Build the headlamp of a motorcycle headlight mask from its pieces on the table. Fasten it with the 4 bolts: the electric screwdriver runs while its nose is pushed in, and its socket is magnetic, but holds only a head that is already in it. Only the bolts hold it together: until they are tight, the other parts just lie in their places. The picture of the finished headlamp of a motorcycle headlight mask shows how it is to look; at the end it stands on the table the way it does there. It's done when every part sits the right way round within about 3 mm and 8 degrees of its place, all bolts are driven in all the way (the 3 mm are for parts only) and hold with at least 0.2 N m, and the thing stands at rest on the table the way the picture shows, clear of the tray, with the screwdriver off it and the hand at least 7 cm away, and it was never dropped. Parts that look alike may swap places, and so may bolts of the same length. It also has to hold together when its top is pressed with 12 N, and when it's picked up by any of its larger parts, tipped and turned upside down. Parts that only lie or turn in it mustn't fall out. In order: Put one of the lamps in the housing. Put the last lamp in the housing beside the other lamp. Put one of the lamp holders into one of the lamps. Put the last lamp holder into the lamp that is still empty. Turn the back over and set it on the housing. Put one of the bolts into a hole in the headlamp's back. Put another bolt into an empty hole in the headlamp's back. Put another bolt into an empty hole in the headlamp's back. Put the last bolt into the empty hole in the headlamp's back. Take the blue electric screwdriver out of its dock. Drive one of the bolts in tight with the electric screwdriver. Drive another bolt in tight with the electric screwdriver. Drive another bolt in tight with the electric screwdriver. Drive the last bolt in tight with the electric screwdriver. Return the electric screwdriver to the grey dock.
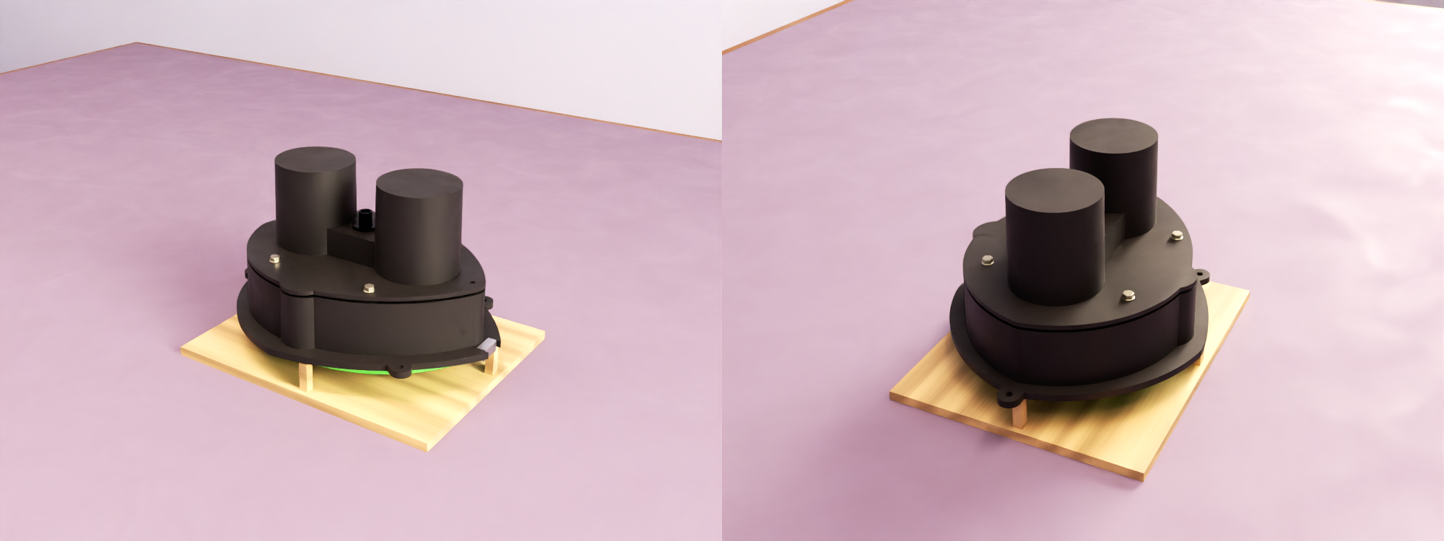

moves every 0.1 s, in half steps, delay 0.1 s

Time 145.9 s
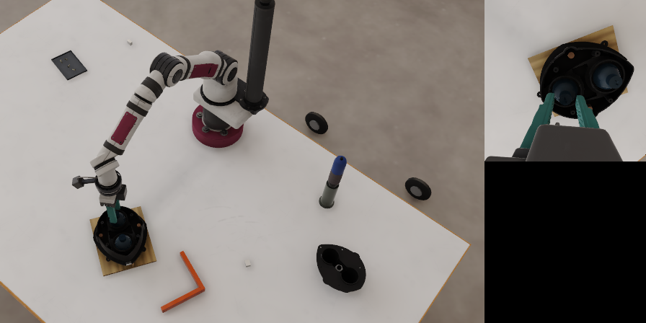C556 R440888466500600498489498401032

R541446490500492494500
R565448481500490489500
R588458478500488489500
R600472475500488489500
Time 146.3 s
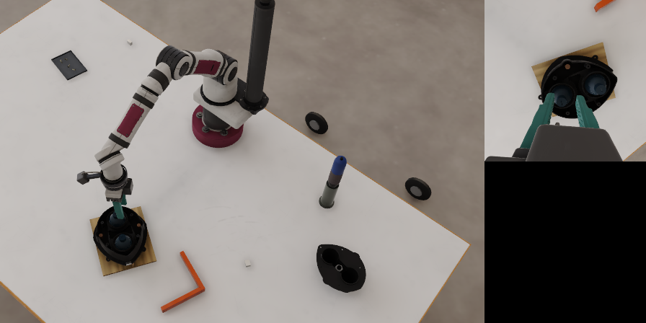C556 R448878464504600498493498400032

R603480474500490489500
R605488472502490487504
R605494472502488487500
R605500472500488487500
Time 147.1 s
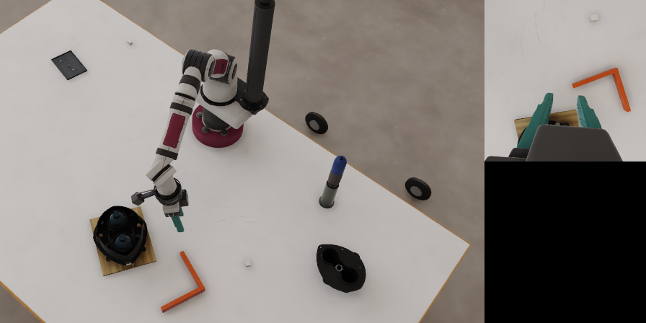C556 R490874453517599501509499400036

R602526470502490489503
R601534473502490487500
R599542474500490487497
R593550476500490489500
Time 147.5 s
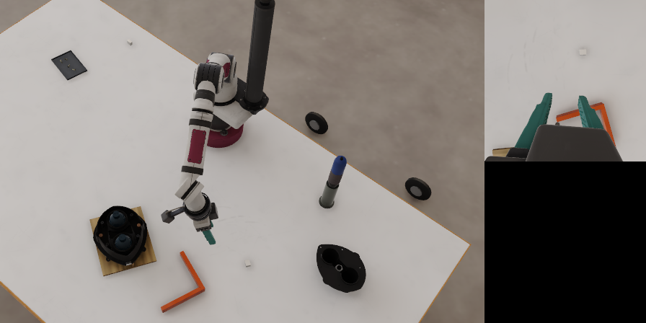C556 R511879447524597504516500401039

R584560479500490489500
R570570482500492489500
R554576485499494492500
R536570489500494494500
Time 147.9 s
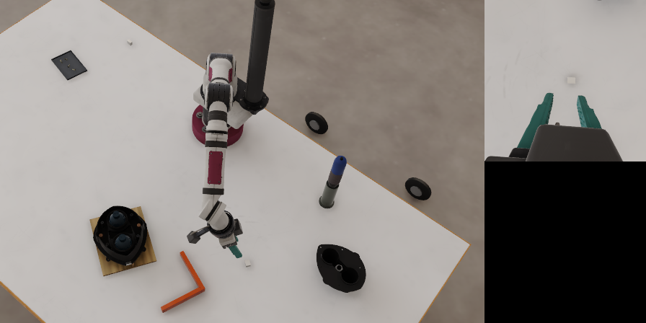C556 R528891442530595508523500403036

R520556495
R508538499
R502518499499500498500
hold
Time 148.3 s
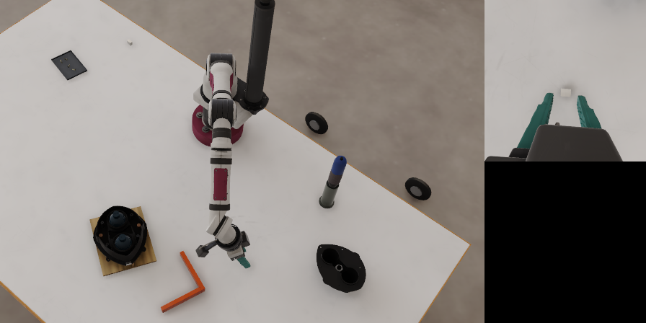C556 R533902441532594509526500403036

hold
hold
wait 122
R500500500499500503500
R501502502495498515500
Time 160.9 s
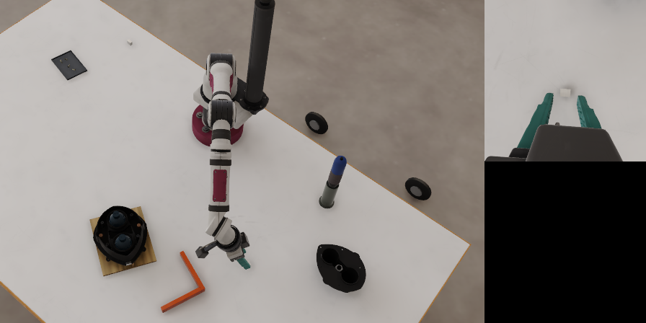C556 R533903441533594509526500403036

R501504502491498529503
R501506502489498542500
R501504502486498551496
R503504501484498557500
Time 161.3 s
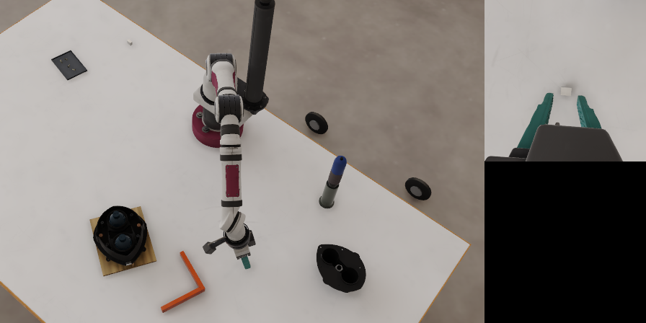C556 R533904441515599504527500404039

R504504501484498557495
R503508501484498557500
R502510499484498557500
R504508499481496555500
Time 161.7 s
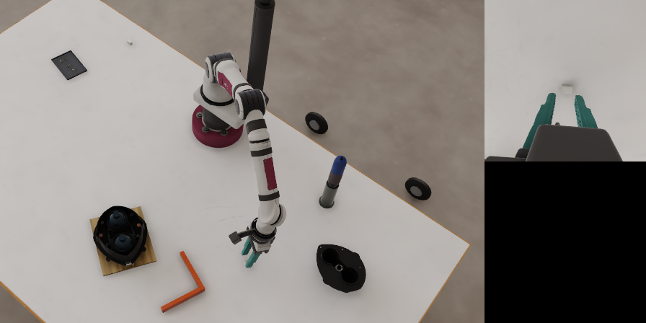C556 R534905442476597493529500404029

R504508499483496553500
R503508501486498543500
R501506502489500529503
R500504500495500515500
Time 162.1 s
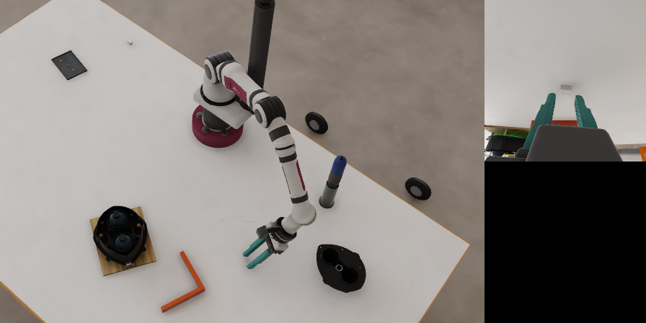C556 R535907441444581481531499405029

hold
R500500500501500502495
hold
hold
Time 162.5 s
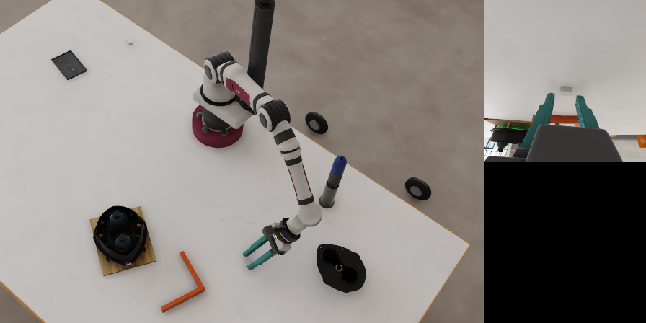C556 R535907441439576480531499405032

hold
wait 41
R500504500
R498514501500506500500
R497516499500508500500
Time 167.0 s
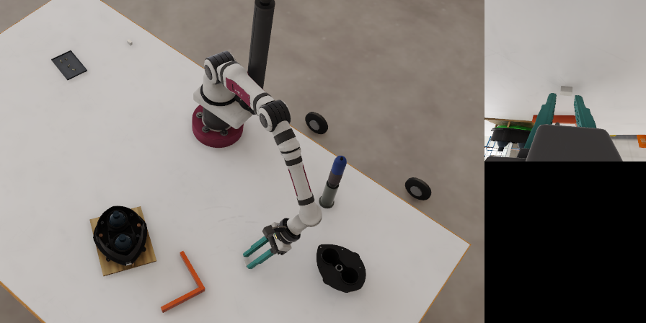C556 R535908442439576480531499405027

R499510498
hold
hold
hold
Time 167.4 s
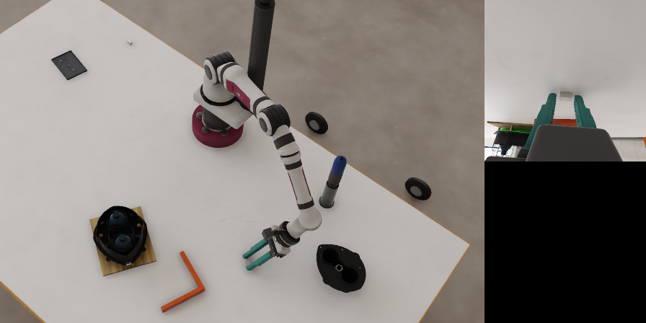C556 R534910441438576482527500404027

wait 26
R500500500500500500473
hold
hold
hold
hold
hold
hold
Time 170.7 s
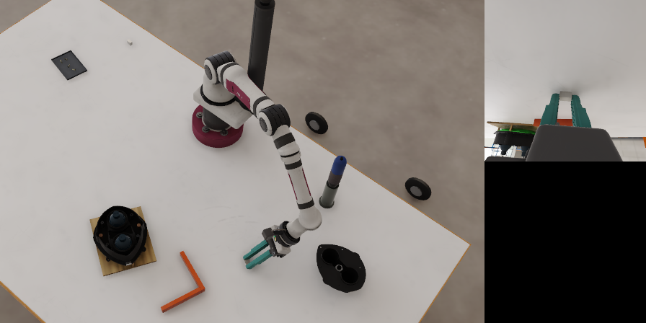C556 R534910441438576482527500404018

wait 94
R500496500499502498500
R499478498501504496500
R495458498502506493500
R487436500502512489500
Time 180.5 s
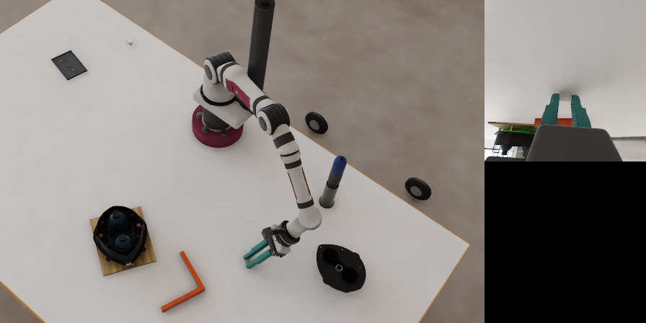C556 R534908441439577483526499404018

R475420502504520482500
R462412505506526475500
R445412507506532468500
R429422508504538463500
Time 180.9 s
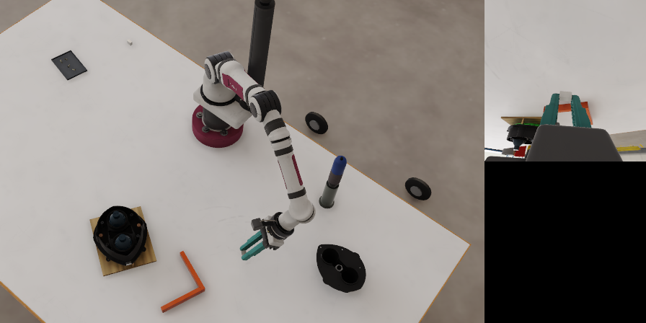C556 R530893441448585491514498401018

R416432508501542460500
R408444509497542456500
R405452512494542458500
R400462512489544457500
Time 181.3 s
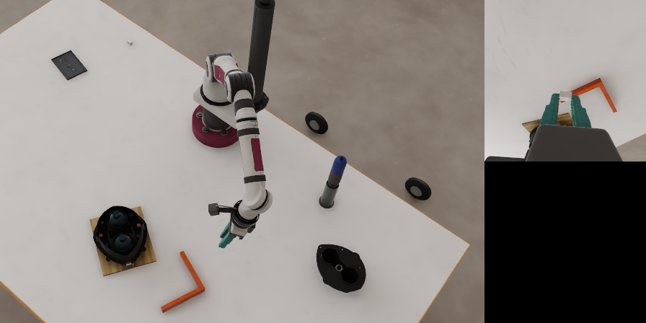C556 R513878443474597502486499401018

R396470511487544458500
R393478510483544459500
R391484511480546461500
R393490510476546462500
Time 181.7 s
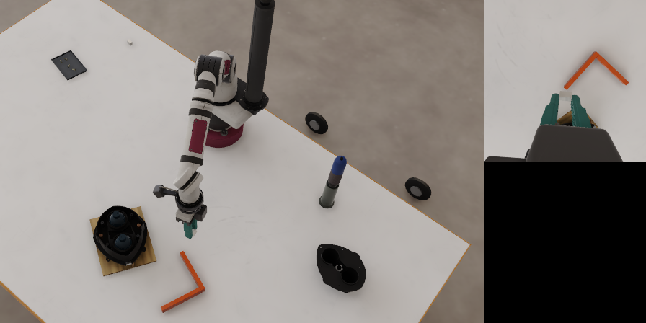C556 R492871445506600496455499411018

R393496510472546463500
R394504508468546465500
R396510505463546468500
R399520504460548472500
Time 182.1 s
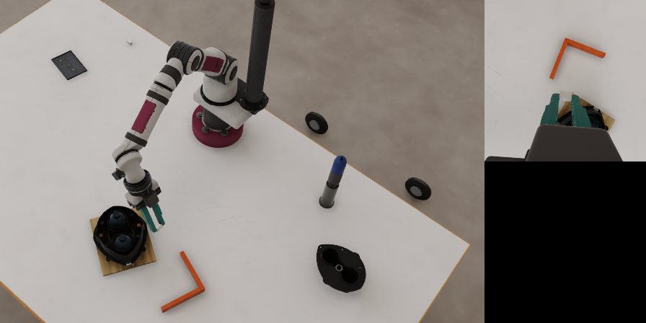C556 R470870447528592472428500430018

R408530503462546475500
R425540503464542481500
R446546504467536486500
R469544502478526491500
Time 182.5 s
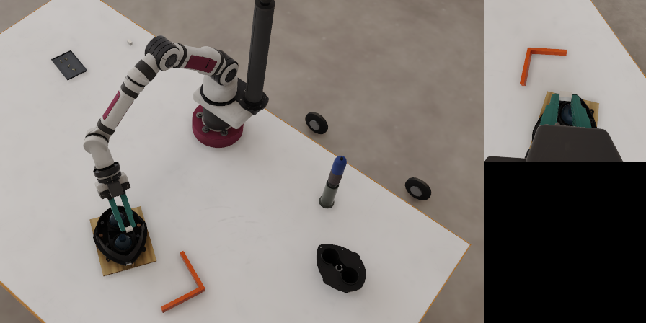C556 R451876448530574439410500457018

R487536500488514496500
R500520500496506499500
hold
hold
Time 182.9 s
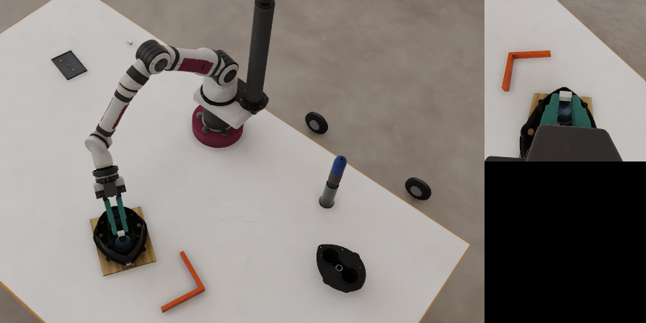C556 R446883449524565428405500469018

hold
hold
hold
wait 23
R500504500
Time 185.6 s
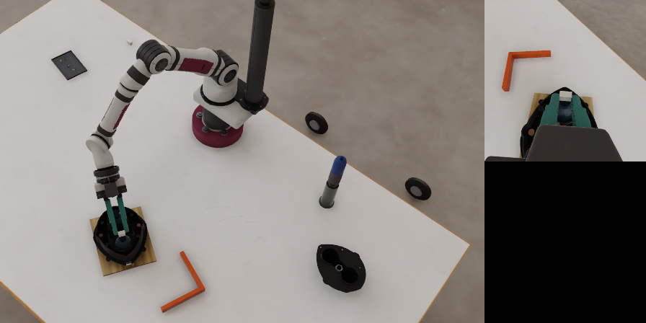C556 R447883449524565428405500468018

R499508498503500501500
R499508498505498502500
R500506500
R500506500
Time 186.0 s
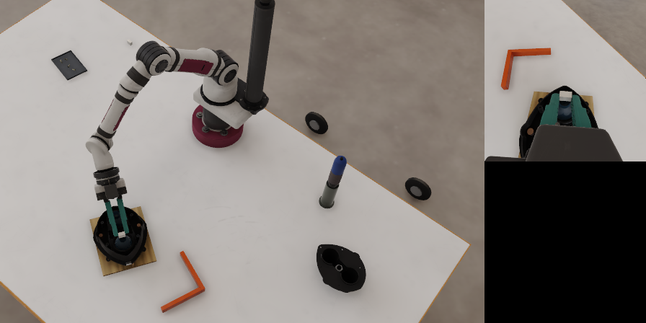C556 R447884448524567430405500468018

R500506500
R500508500
hold
R500506500
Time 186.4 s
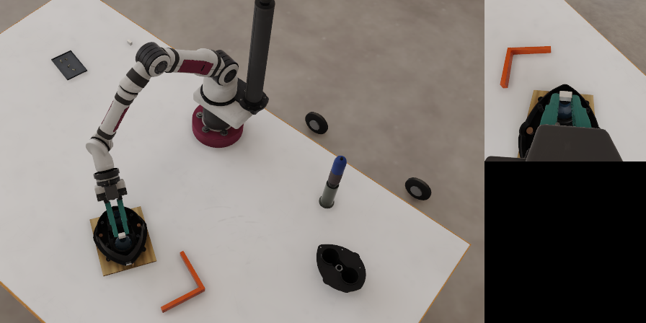C556 R447886448524567430405500468018

R500506500
R500506500
R500504500
hold
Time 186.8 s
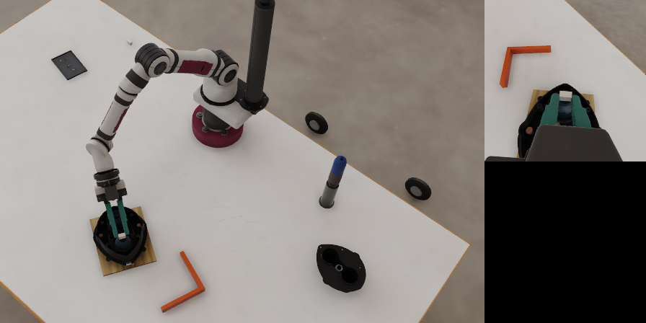C556 R446886448524567429405500468018

R500500500
hold
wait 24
R500500500500500500515
R500500500500500500509
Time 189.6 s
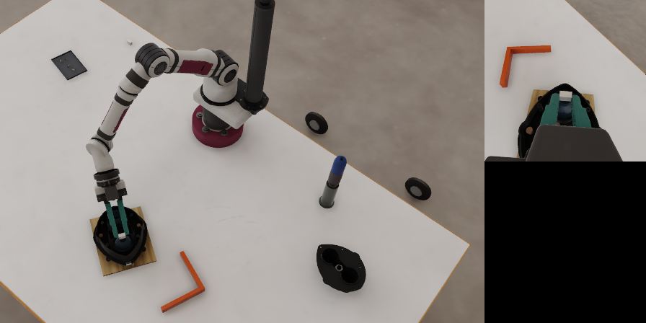C556 R446886448524567430405500468018

hold
hold
hold
hold
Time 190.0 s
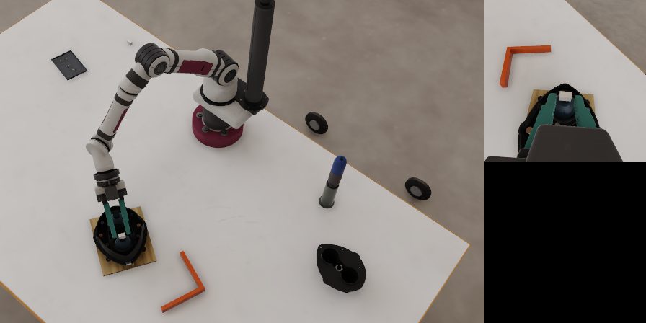C556 R446886448524567430405500468027

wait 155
R500498500
R498482501500502500500
R496464506502504499500
R484452527504510501500
R467448552507514502500
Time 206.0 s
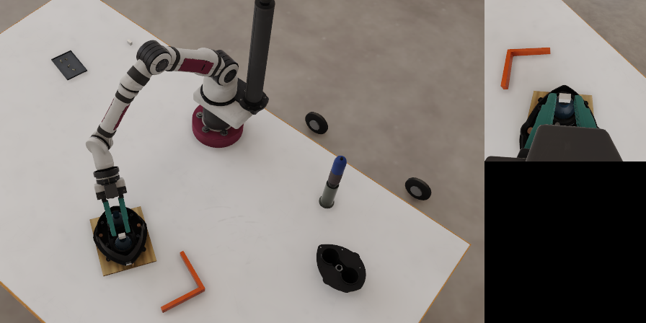C556 R446883449523567430405500469027

R456454573509516501500
R450464586509514501500
R448474593509514501500
R449478596509514501504
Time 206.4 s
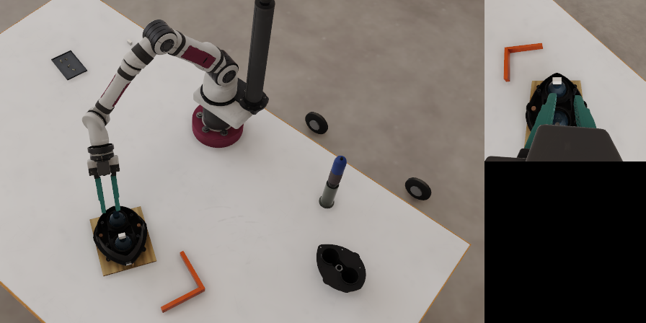C556 R438873463514571431402500479027

R450482598509514501500
R453486601509512501500
R458492602509512501500
R462494603506512500500
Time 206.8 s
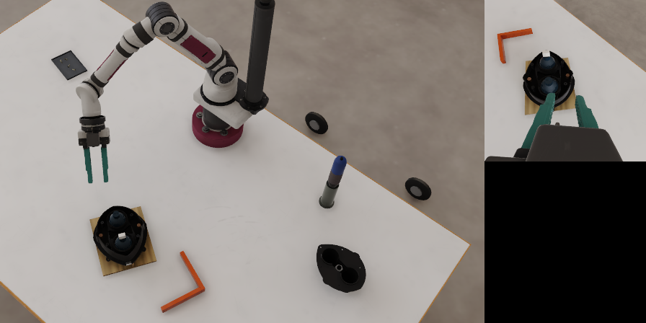C556 R427869483507574434401499489031

R465496606506512500500
R465494606508512499500
R470496606508512499503
R473498609508512499500
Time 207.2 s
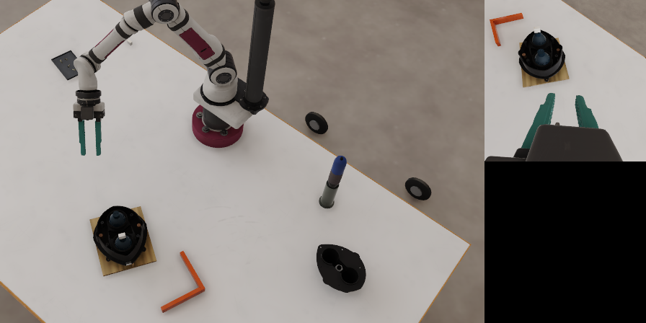C556 R420867504501577436400500498031

R475500610509512501500
R477500610509512501497
R481500609508512499500
R485500609508510499500
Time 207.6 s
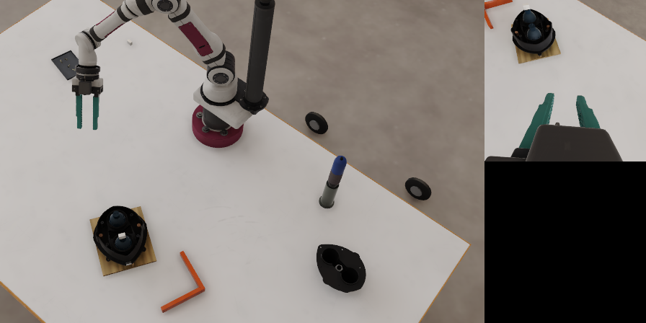C556 R415867527495580440400499507034

R488504610508510499500
R491506613508512497500
R493506613508512497500
R494506610508512499500
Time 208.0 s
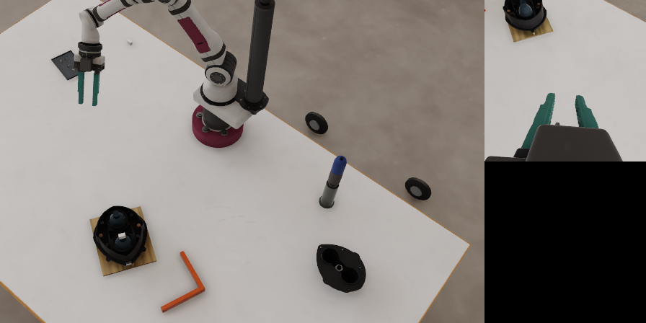C556 R412867550491582444401500515031

R499508613508512499505
R505512615508512497500
R506512614508510497500
R506512612510510499500
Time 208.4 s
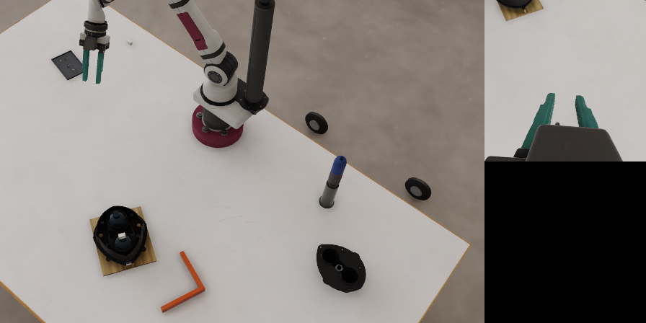C556 R412868573487584448403500523034

R508512612510512499500
R511516610508512497500
R518518610508512497500
R520518612508512497500
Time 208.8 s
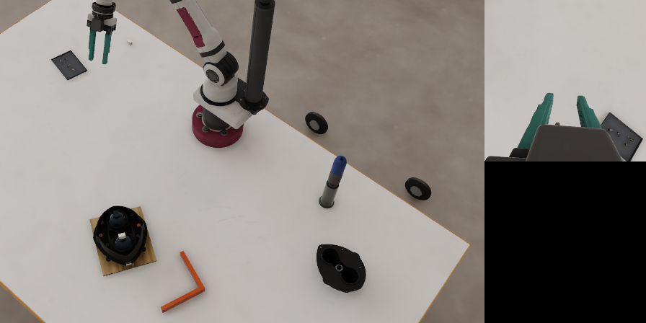C556 R414871596485587453405500531036

R522520609508514497500
R523524608508514497500
R527528605509514497500
R528532603509514497500
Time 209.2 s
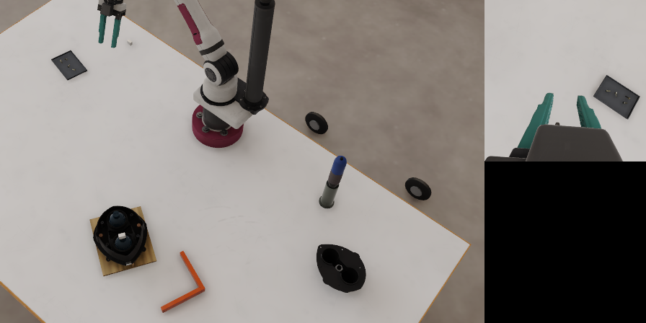C556 R418875618482589458408500539036

R532536601509514497500
R534540603508514497500
R537550597508514497500
R536560589509514495500
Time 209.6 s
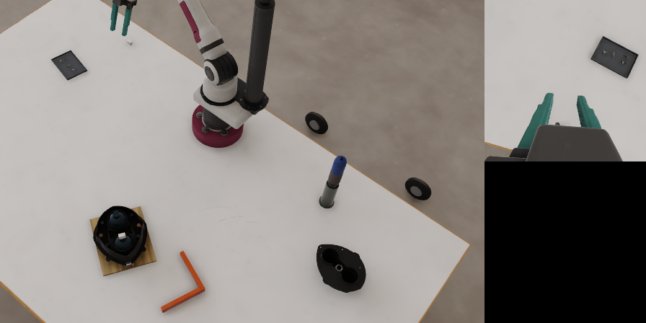C556 R424882639480591464412500548036

R532568573509514495500
R527574558509514497500
R516566534508512497500
R506550517
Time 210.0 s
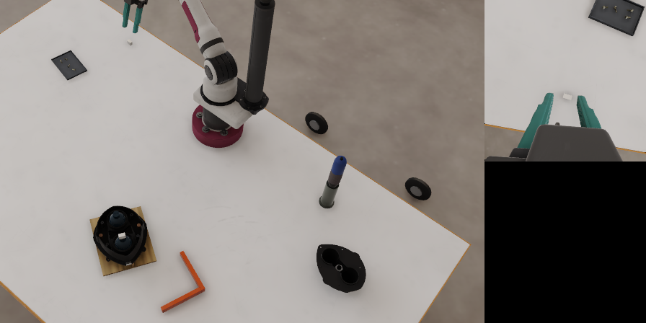C556 R431895655480593470417500556036

R502528506
R501512502502502499500
hold
hold
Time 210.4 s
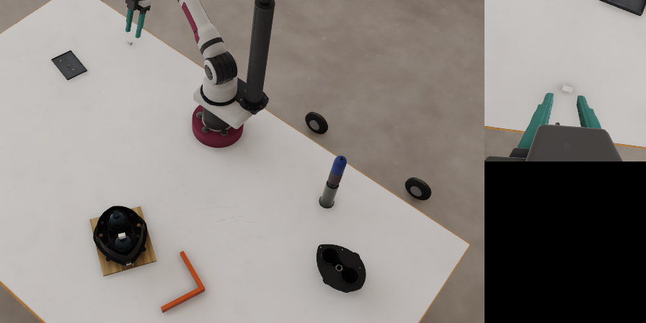C556 R432902657480594473419500559036

hold
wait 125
R497504499504502499494
R494510494509508495500
R490520489513514489491
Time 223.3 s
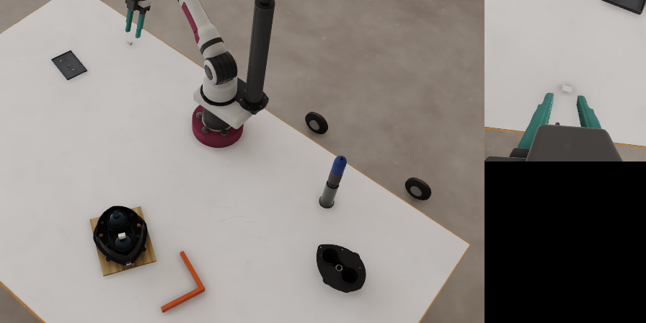C556 R432902657480594474420499560036

R484530484517520483500
R484532484516518486500
R492530490510510492500
R499522496505504496500
